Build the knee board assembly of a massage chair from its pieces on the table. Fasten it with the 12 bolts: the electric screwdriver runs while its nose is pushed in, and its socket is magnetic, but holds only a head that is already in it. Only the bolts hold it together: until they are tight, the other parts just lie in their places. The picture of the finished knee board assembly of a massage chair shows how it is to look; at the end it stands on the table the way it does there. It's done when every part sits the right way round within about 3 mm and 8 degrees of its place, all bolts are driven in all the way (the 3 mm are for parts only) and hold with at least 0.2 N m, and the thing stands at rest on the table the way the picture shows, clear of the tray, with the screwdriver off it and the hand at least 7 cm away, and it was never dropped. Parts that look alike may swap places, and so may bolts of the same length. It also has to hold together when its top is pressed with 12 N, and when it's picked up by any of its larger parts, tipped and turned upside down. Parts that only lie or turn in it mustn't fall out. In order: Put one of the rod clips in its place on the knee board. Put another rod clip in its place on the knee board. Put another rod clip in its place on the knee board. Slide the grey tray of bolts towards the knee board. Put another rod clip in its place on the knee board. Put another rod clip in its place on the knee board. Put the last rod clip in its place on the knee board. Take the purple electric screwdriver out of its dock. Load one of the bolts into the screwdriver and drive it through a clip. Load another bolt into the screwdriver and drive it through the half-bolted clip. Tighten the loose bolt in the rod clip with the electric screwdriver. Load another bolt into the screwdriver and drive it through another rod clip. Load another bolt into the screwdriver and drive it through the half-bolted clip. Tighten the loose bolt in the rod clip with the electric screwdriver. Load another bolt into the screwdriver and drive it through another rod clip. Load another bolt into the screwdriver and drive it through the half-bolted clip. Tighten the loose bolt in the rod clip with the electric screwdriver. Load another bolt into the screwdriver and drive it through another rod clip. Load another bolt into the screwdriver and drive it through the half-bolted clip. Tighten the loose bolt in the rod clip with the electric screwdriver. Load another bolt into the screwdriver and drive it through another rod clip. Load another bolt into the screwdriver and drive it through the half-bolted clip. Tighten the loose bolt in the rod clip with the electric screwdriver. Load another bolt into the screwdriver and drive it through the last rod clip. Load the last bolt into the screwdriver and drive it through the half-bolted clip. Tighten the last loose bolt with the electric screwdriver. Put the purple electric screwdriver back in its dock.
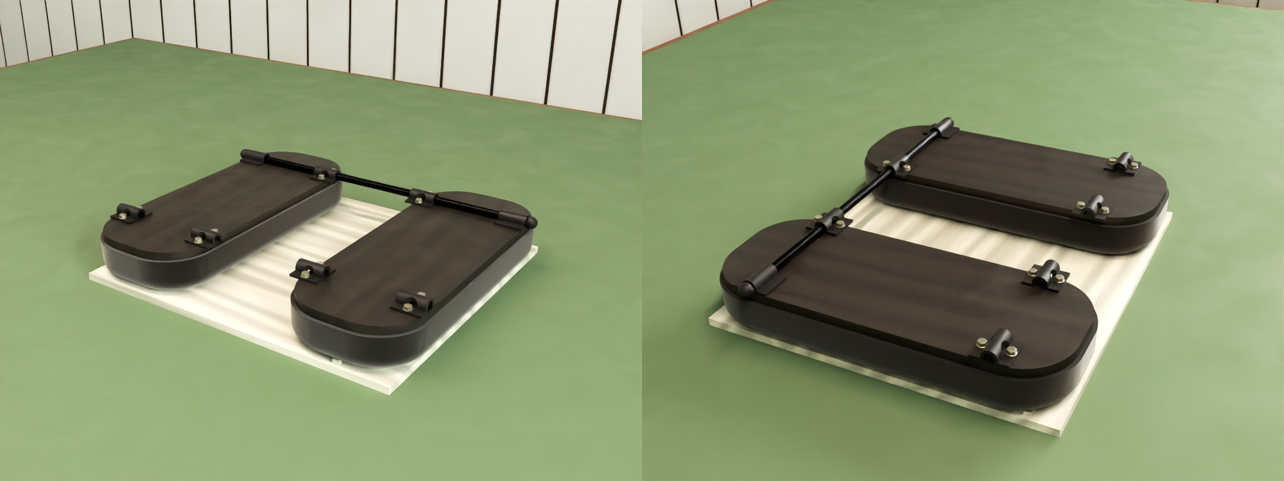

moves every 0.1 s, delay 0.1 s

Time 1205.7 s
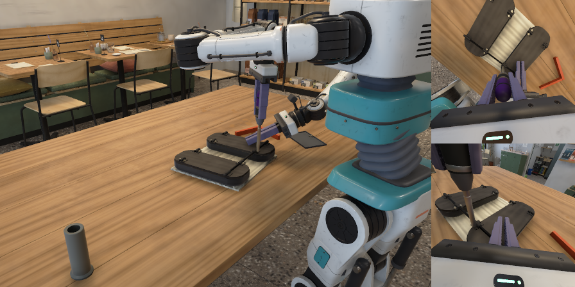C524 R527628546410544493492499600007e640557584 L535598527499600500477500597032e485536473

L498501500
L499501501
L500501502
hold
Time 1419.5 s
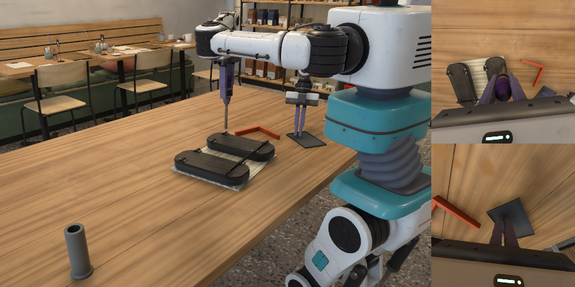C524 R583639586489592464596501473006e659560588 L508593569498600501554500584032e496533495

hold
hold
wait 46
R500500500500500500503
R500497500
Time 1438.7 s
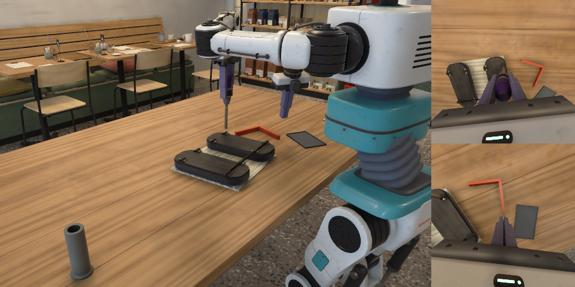C524 R561613574489596525593501537002e635541589 L508593569498600501554500584032e496532495

R472496486513482507500
R473497486513481509500
R473497486512481510500
R473498485511482510500
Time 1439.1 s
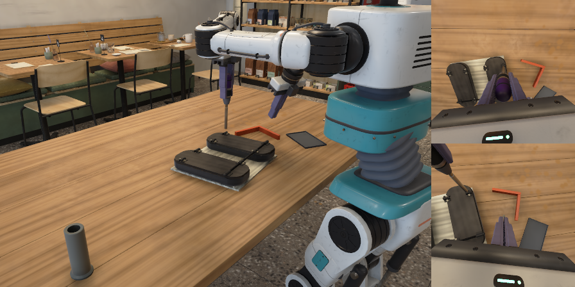C524 R549612568470587538579500562002e628541587 L508593569498600501554500584032e496532495

R473499485511482511500
R473501486510481512500
R473503486509481512500
R474505485508482513500
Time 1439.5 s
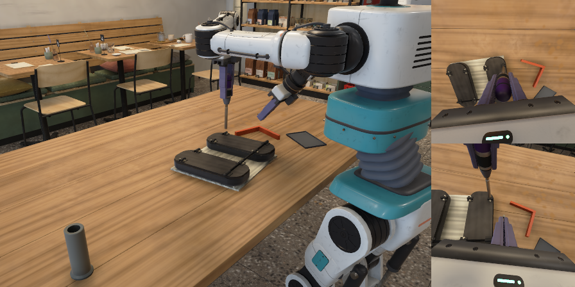C524 R537612562446574539559500581002e626544585 L508593569498600501554500584032e496532495

R474506484507482514500
R475508486507481514500
R476512487506482514500
R478518487504484513500
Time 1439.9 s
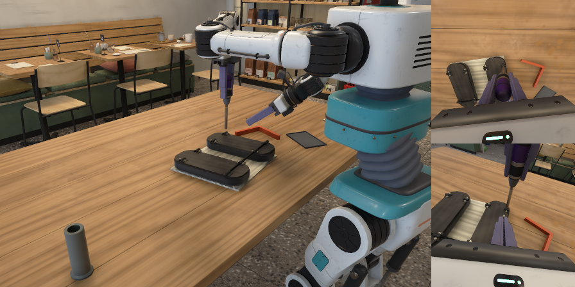C524 R527614556425559530537500593002e628549585 L508593569498600501554500584032e496532495

R482523489502487511500
R490526494501493506500
R497526499
R499520501500500501500
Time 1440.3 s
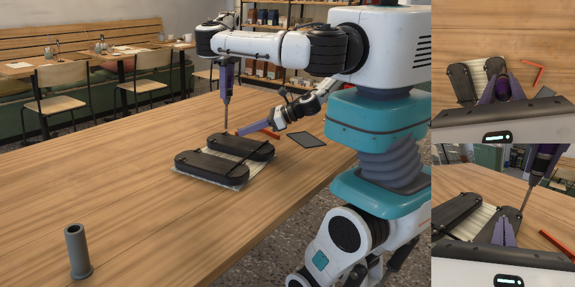C524 R520624551413546517519500598002e631560582 L508593569498600501554500584032e496532495

R500513501
R501507501500500499500
hold
hold
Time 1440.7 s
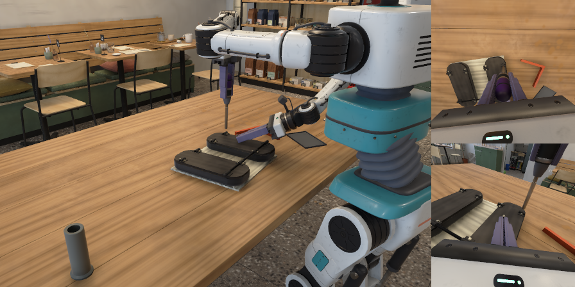C524 R519628551412544517519499598002e631564581 L508593569498600501554500584032e496532495

hold
hold
hold
hold
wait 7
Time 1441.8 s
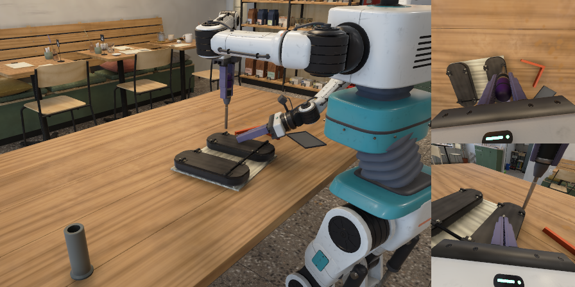C524 R519628551412544517519499598002e631564581 L508593569498600501554500584032e496532495

hold
hold
hold
hold
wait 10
